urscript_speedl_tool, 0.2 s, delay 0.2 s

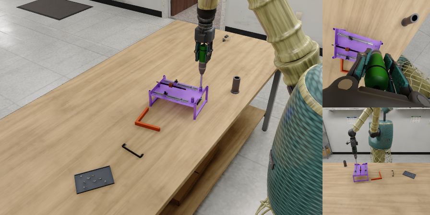R 180 672 1269, -1 100 0, 88 1 -47, 35. Base. Camera 946, -2 61 79, 100 3 0

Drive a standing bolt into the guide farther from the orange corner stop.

speedl(in_tool([-0.001, -0.027, -0.081, 0.00, 0.00, 0.00]), a=5)
rq_move(198)
set_base([0.000, 0.000, 0.00])
